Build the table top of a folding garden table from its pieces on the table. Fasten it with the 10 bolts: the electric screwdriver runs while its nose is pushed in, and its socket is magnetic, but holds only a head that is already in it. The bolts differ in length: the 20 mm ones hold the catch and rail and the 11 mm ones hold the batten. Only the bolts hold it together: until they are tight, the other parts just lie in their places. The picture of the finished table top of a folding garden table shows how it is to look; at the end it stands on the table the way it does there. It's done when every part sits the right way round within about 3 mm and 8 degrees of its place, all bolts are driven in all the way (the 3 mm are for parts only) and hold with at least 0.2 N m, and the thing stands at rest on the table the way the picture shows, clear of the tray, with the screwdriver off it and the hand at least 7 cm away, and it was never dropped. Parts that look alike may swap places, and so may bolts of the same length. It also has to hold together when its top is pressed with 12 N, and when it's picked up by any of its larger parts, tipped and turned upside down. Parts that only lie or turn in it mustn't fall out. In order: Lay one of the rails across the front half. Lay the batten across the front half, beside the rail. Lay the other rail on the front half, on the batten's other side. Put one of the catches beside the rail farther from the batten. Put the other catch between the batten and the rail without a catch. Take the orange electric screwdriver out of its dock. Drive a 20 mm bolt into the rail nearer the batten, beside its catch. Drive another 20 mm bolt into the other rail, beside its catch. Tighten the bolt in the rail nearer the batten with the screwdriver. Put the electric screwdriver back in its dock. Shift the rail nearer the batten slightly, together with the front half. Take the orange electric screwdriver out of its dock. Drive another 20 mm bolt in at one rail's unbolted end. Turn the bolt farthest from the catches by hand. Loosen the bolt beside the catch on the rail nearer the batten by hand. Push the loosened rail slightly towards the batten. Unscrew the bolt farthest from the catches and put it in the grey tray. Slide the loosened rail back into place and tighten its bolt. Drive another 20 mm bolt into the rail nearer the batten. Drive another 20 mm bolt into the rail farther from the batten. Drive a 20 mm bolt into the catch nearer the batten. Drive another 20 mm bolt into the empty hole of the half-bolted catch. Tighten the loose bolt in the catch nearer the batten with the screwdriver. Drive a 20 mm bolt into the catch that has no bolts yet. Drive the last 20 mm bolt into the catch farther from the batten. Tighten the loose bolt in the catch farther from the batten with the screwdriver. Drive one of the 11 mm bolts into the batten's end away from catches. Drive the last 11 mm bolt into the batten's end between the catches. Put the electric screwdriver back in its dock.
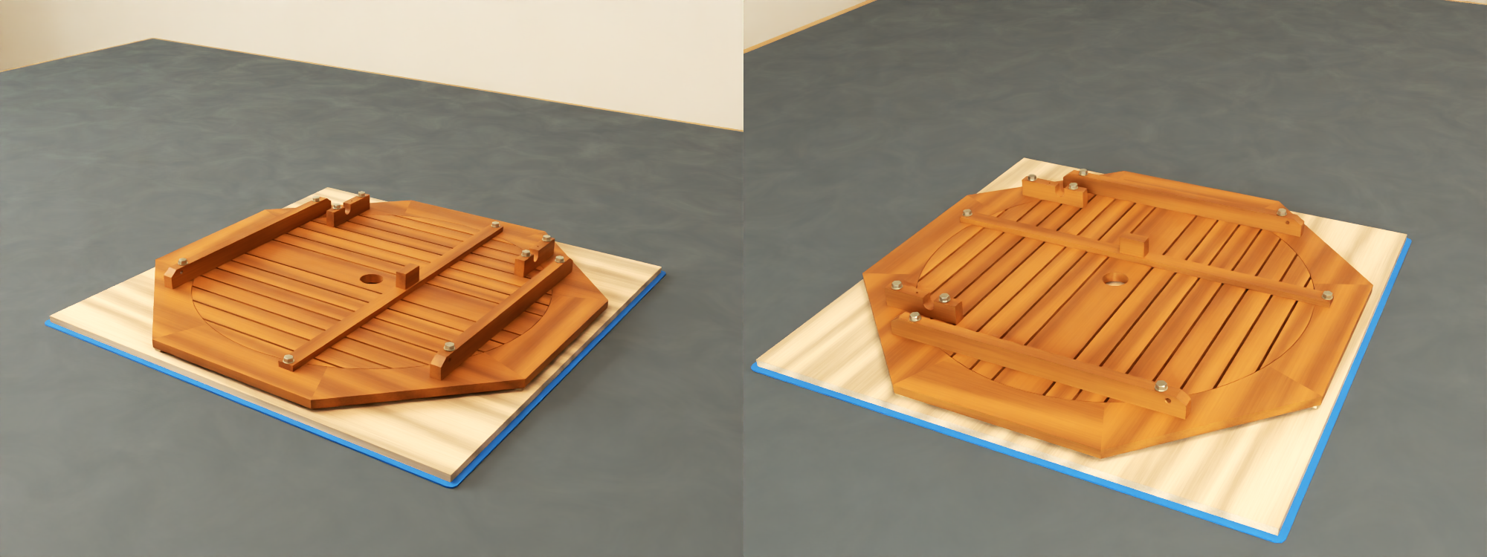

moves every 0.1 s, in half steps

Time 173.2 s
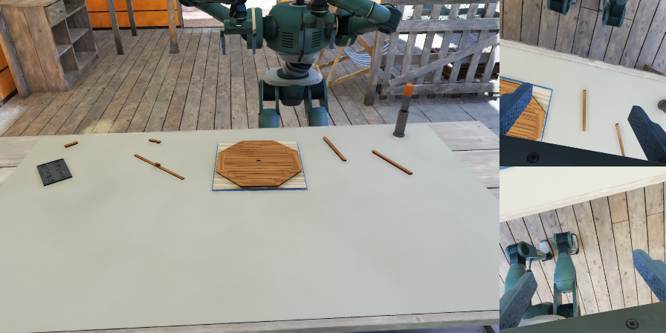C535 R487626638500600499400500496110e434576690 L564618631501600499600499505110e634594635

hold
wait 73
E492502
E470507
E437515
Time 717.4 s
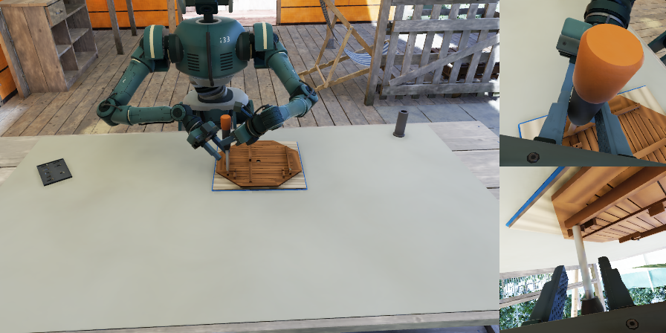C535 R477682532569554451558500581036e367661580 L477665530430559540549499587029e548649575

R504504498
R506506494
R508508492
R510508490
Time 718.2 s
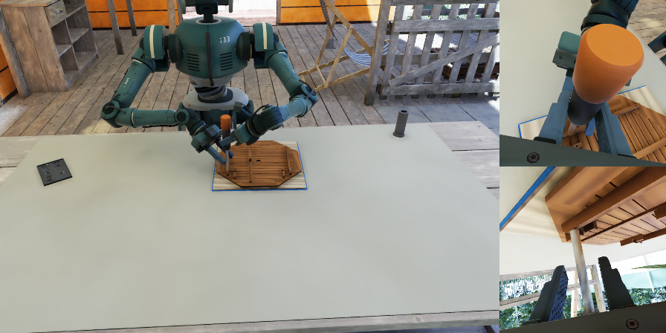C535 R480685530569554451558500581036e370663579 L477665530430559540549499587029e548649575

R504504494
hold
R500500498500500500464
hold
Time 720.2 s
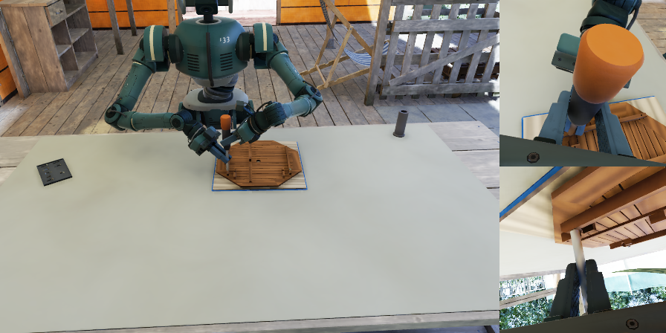C535 R481685530576553463544500590009e371667582 L477665530424560527534499594029e554651580

R502502502500470500500 L500518498500468496500
R502502502500470500500 L500518498500468496500
R502502502500470502500 L502518498500468496500
R502502502500470502500 L502518498500468498500
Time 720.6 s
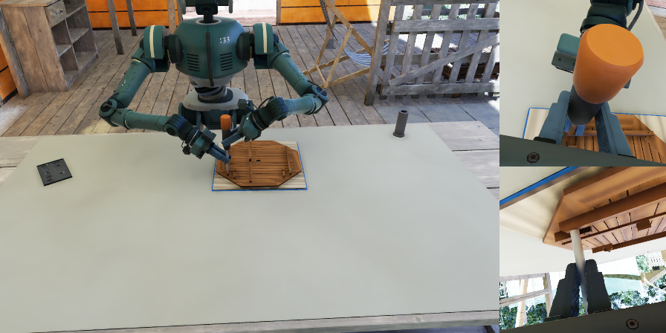C535 R481685530583553481522500598009e370660577 L477665529420560509511499599029e561654586

R500502502500470500500 L502518498502470496500
R500502502502468500500 L502518498502470496500
R500502502500468502500 L502518500502468496500
R502502502500474502500 L502518500502474498500
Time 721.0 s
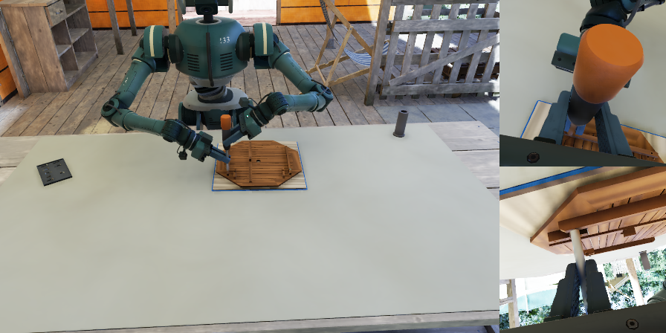C535 R481685531584554501498500600009e374659574 L477665529420560490487499599029e566655592

L502518500502486496500
hold
hold
hold
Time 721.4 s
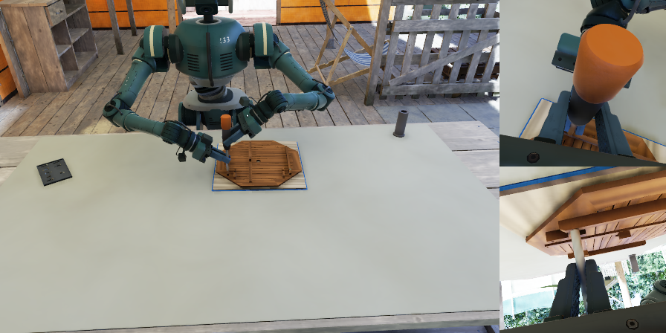C535 R481685531584554506493500600009e375659573 L477665529421559485481499598029e567655593

Re512522511
hold
hold
hold
hold
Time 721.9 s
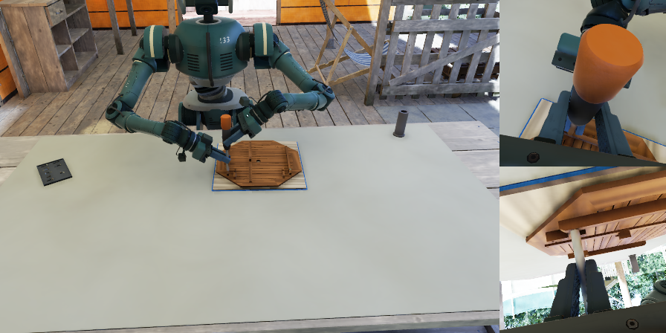C535 R481685531584554506493500600009e377661575 L477665529421559485481499598029e567655593

hold
hold
hold
hold
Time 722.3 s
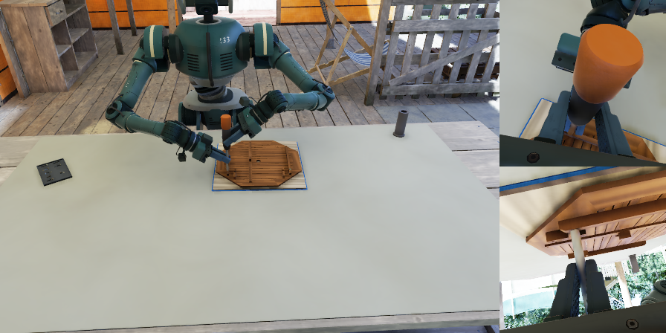C535 R481685531584554506493500600009e377661575 L477665529421559485481499598029e567655593

hold
hold
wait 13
R502502500500496500500
R500502502500488498500
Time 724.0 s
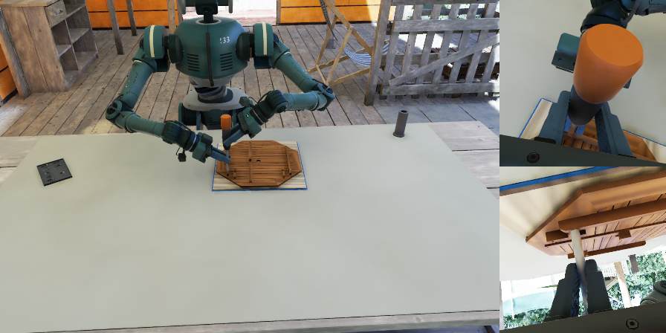C535 R481685531584554507492500600009e377661575 L477665529421559485481499598029e567655593

R500502502502480500500
R500502504502478500500
R500502504500480500500
R500502504500486500500
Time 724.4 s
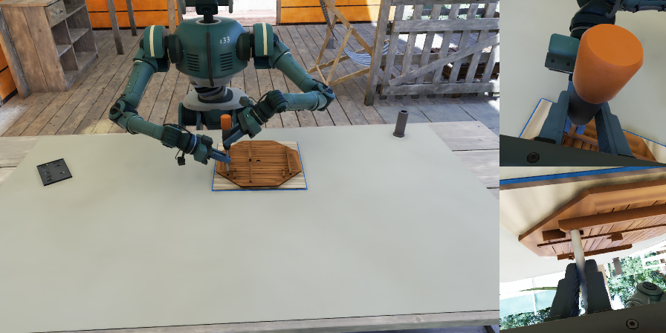C535 R480685531582553519478500598009e381660572 L477665529421559485481500598029e567655593

hold
hold
R500500500500500500500 L500500500500500500500
hold
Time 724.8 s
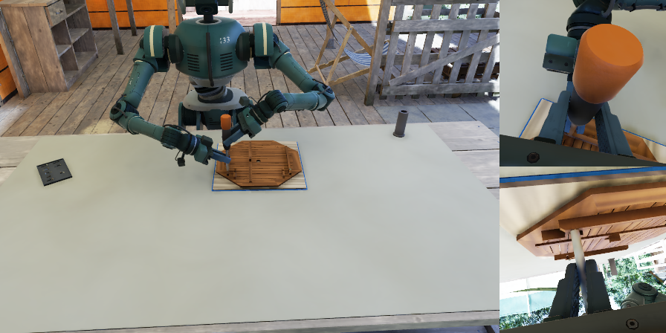C535 R480685531582553520476500597009e382660572 L477664529421559485481500598029e567655593

hold
hold
hold
hold
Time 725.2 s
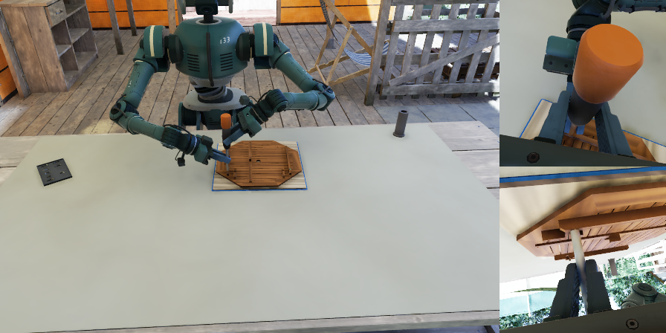C535 R480685531582553520476500597009e382660572 L477664529421559485481500598029e567654593

hold
R500500500500498500500
R500500500500490500500
R500500502500482500500
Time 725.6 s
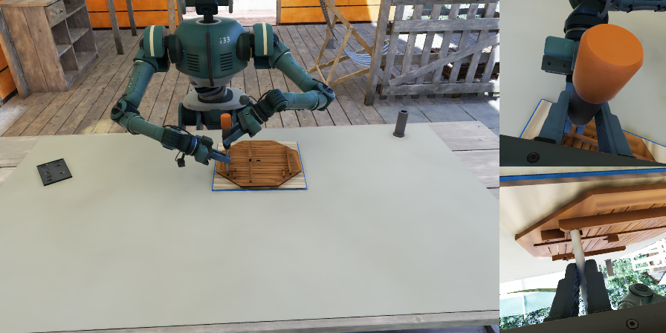C535 R480685531581553524471500596009e383660571 L477664529421559485481500598029e567654593

R500500502500478500500
R500500502500478500500
R500500502500486500500
hold
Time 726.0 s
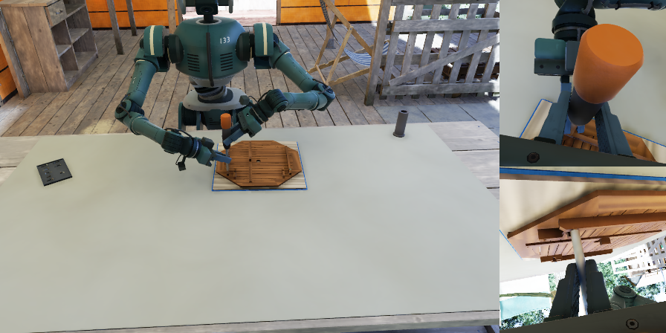C535 R480685532577553534460500592009e388658569 L477664529421559485481500598029e567654593

R500500500500498500500
hold
hold
hold
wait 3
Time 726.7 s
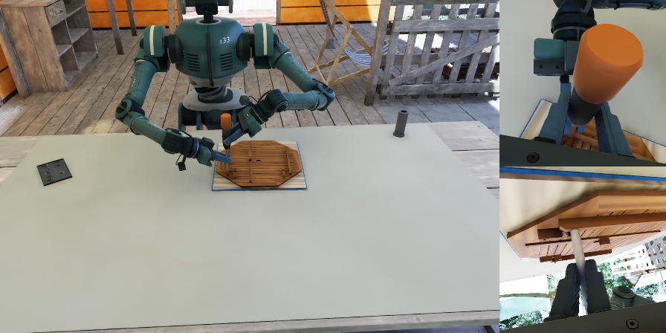C535 R480685532577553535459500591009e388657568 L477664529421559485481500598029e567654593

hold
hold
hold
hold
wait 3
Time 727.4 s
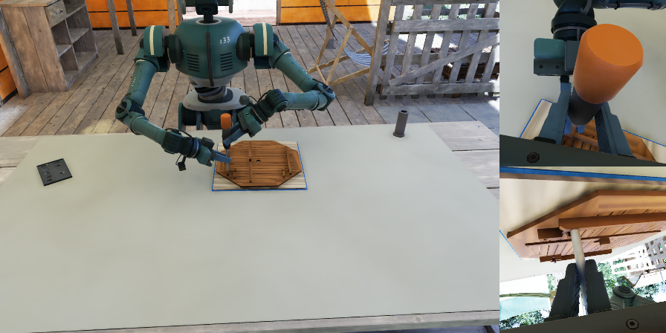C535 R480685532577553535459500591009e388657568 L477664529421559485481500598029e567654593

hold
hold
hold
hold
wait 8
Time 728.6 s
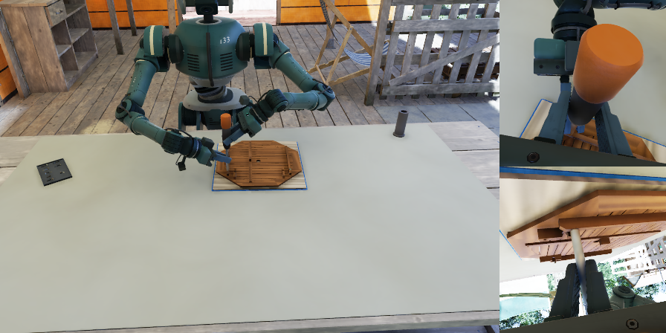C535 R480685532577553535459500591009e388657568 L477664529421559485481500598029e567654593

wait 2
L500504498
L500502498
hold
L500502500
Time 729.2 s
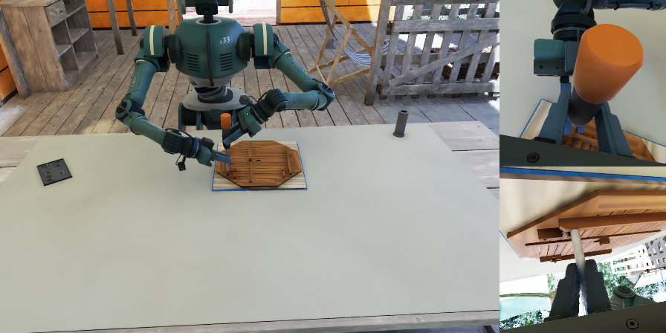C535 R480685532577553535459500591009e388657568 L477664529421559485482500598029e567654593

hold
hold
hold
hold
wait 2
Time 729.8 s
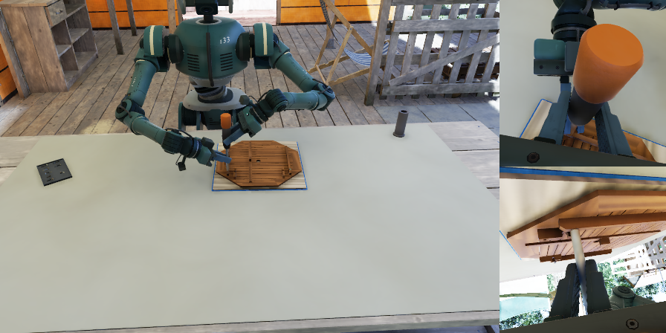C535 R480685532577553535459500591009e388657568 L477664529421559485481500598029e567654593

hold
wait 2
L500502498500492500500
L500502498500484500500
L500502498500478500500
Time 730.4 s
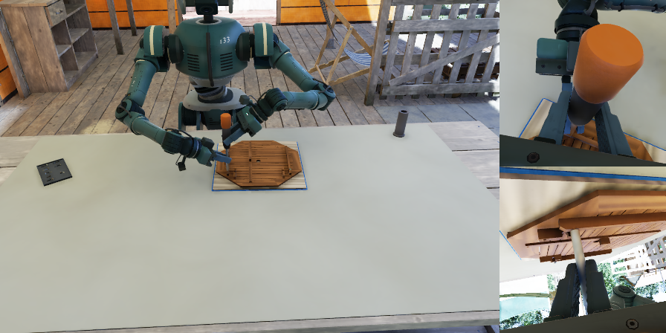C535 R480685532577553535459500591009e388657568 L477664529422559481476499597029e568654594

L500502498500476500500
L502502498500476500500
L502502498500478500500
L500502500500484500500
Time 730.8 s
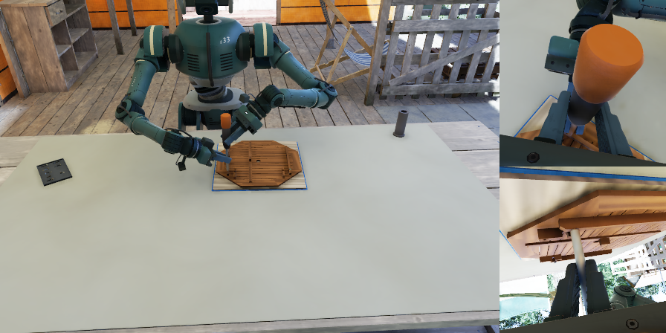C535 R480685532577553535459500591009e388657568 L477664529426559468459500591029e570654597

hold
hold
hold
hold
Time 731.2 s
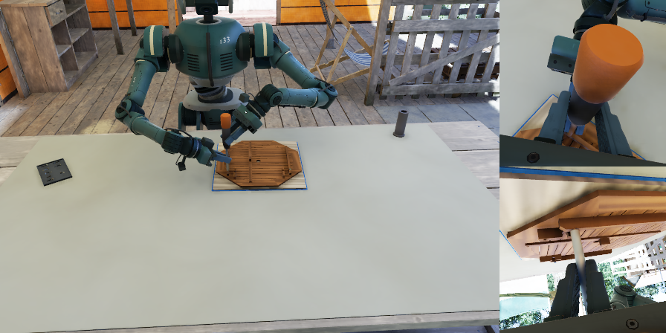C535 R480685532577553534459500591009e388658568 L477664529427559465457500590029e571654597

hold
hold
hold
hold
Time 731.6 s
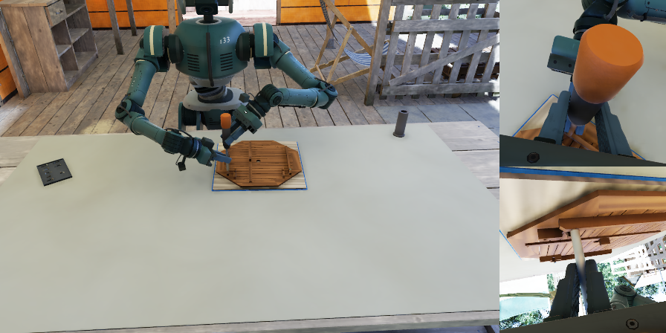C535 R480685532577553535459500591009e388658568 L477664529427559465457500590029e571654597

hold
hold
hold
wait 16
L500504500
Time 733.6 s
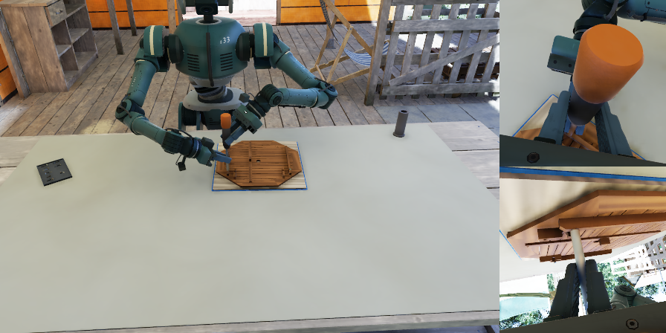C535 R480685532577553535459500591009e388658568 L477664529427559465457500590029e571654597

L500504500502520498500
L500506502502552498500
L502504502500574498500
L502502504500586500500
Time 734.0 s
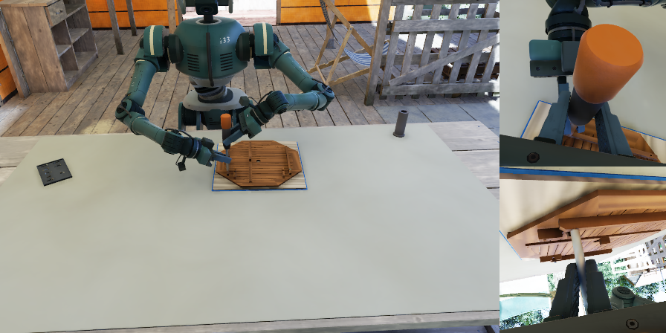C535 R480685531577553535459499591009e389658568 L477664529419559498496499600029e566653591

L502502504500594500500
L502502502498580500500
L502500500498542500500
L502500498498512500500
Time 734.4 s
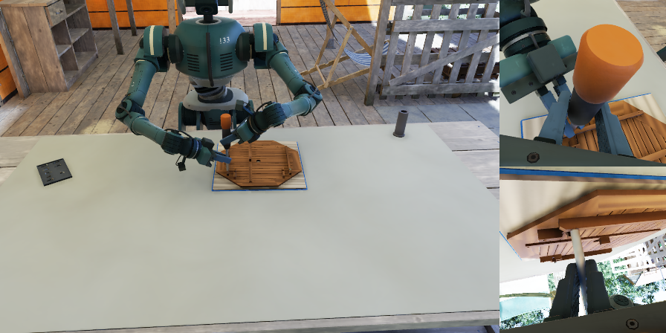C535 R480685531577553535460499591009e389657568 L477664530427559534541499591029e552649578

hold
hold
hold
hold
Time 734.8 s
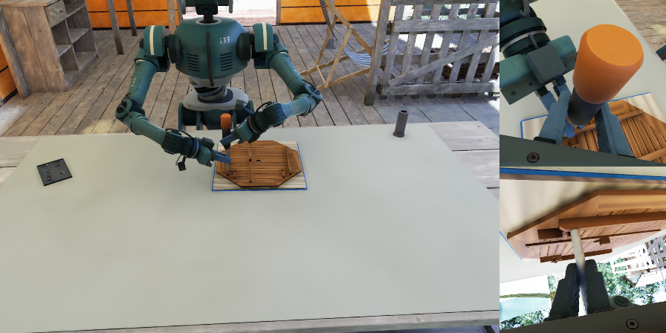C535 R480685531577553535459499591009e389657568 L477664530427559534542500591029e552649577

hold
hold
hold
hold
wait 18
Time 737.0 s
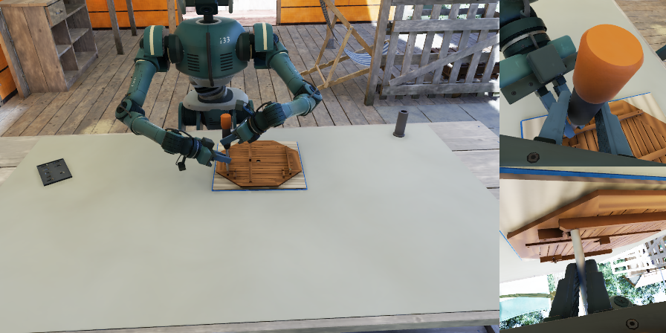C535 R480685531577553535459499591009e389657568 L477664530427559534542499591029e552649577

R500500502498498500500 L500502496500490500500
R500500502498488500500 L500504494500452500500
R500500502498480500500 L502504492498416500500
R500500502498478500500 L502502492498408500500
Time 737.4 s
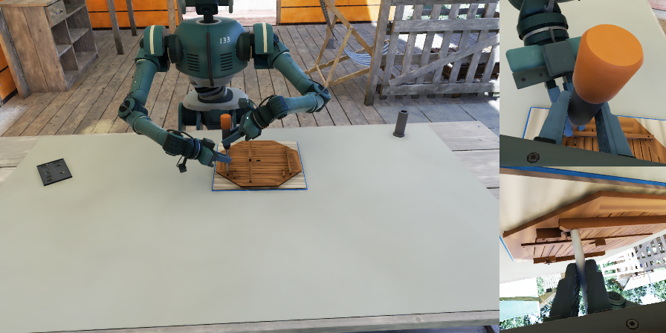C535 R480685532573554542451499587009e392656567 L477664529419559501501500600029e562652586

R500500502498480498500 L502502492500416498500e559508565
R500500502500480498500 L504502494500424498500
R500500502500480500500 L504502496500426498500
R500500502500482500500 L504504496500428498500e499518516
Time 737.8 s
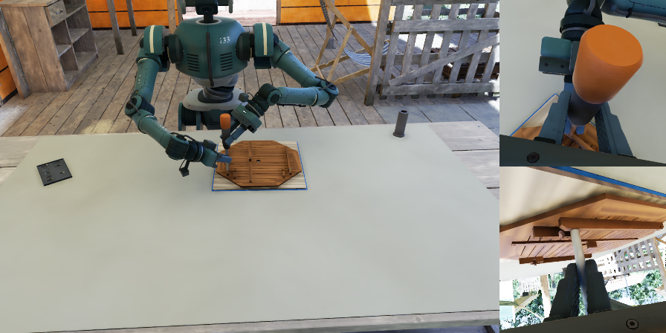C535 R480685532567553552438500579009e399652564 L477664528433560456445500584029e572653597

R500500500500484500500 L504504496502428500500
R500500500500488500500 L504502498502448500500
L504502500502478500500
L502504500502494500500
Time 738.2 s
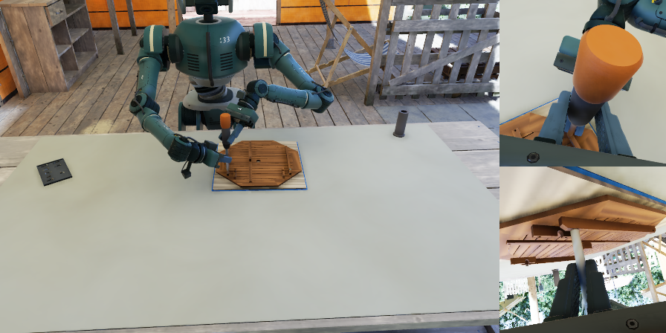C535 R479685532563553556433500574009e404649563 L478664528449559438423500564029e567659597

hold
R500500500500500500500
hold
hold
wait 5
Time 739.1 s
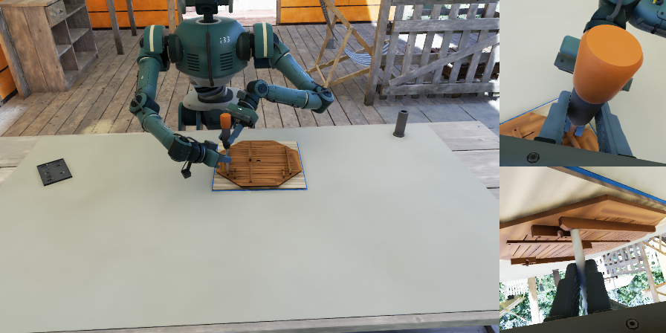C535 R480685532563553556433500574009e404649563 L478664528449559438423499563029e567659597

hold
hold
hold
hold
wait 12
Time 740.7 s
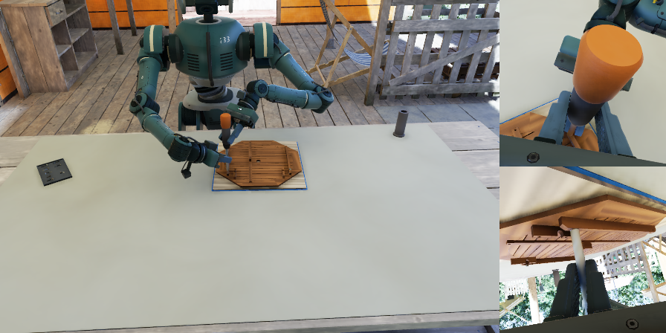C535 R480685532563553556433500574009e404649563 L478664528449559438422499563029e567659597

hold
hold
L500504500502512498500
L500504500502526498500
L500504502502534500500
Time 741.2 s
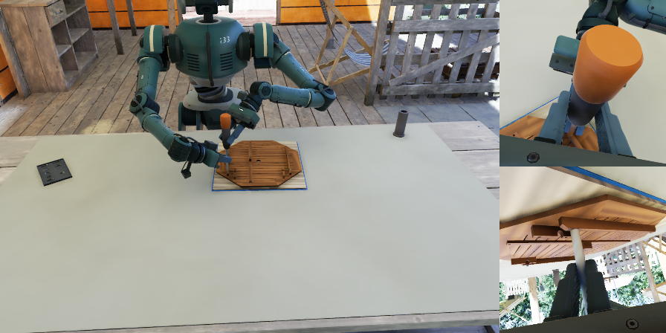C535 R480685532563553556433500575009e404649563 L478664528441559445431499572029e569657598

L500504502500536498500
L500504502502536498500
L502504500502534498500
L502504500502536500500
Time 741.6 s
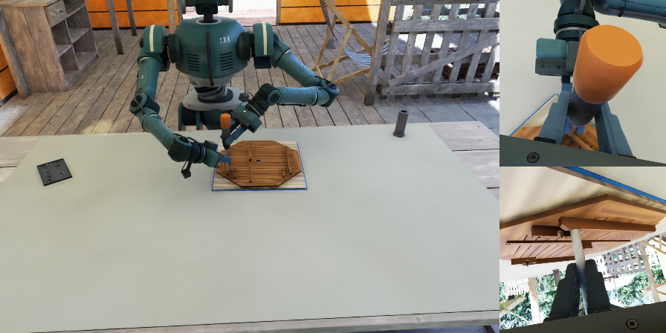C535 R480685532563553557433500575009e405649563 L477664528429559462453499588029e572652597

L502504500500536498500
L502504500500534498500
L502502500500536498500
L502502500500536498500
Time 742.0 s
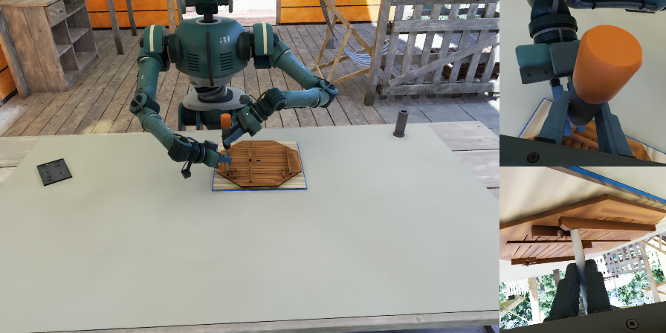C535 R480685532563553557433499575009e405649563 L477664529421559483478500598029e570652594

L502504500500534498500
L502504500500534498500
L504502498500536498500
L504502498500536498500
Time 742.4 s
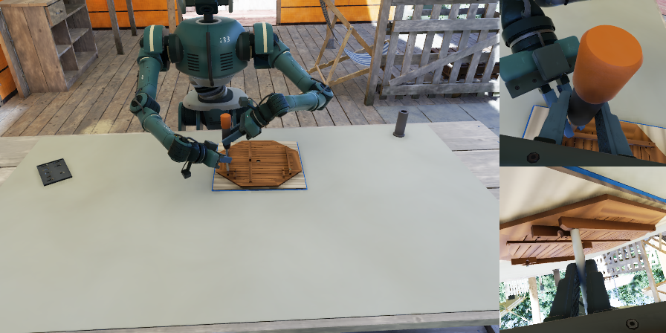C535 R480685532563553557434499575009e405649563 L477664529420559505505499600029e565651588

L504504498500536500500
L504504498500534500500
L504502498500534498500
L504502498500536498500
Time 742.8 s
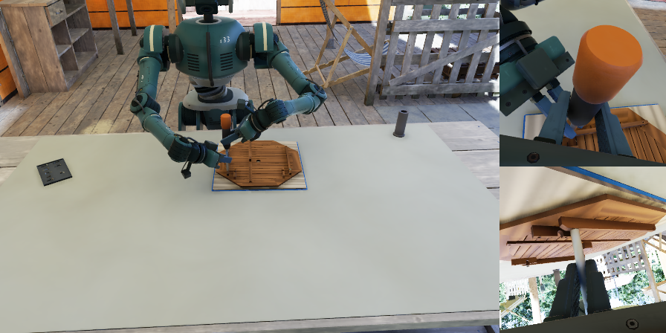C535 R480685532563553557434499575009e405649563 L476664530424559526532499595029e557650581

L504504498498534500500
L504502496498524500500
hold
hold
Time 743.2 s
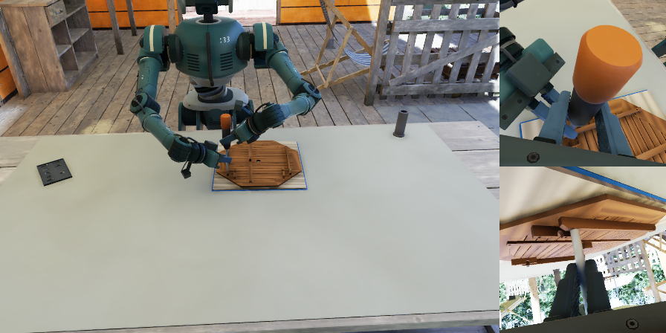C535 R480685532563553557434499575009e405649563 L476664530428559537545500589029e551647576

hold
Le494510500
hold
hold
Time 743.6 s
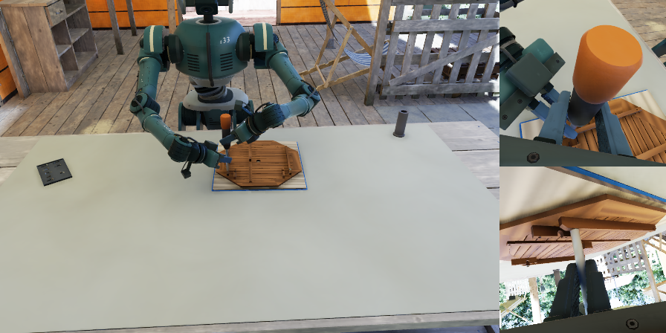C535 R480685532563553557434499575009e405649563 L476664530428559537545499589029e550649576

R500502502498498498514
R500502502498498498513
hold
R500500498
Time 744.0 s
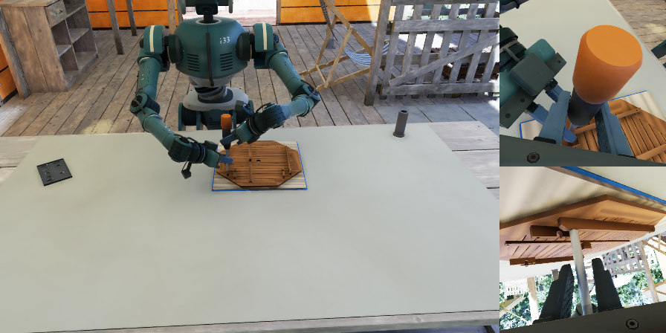C535 R479685532563553557433500574022e405649563 L477664530428558537545499589029e550649576

R500500498498504500500
R502500496498518500500
R500502498500530500500
R500502498502536500500
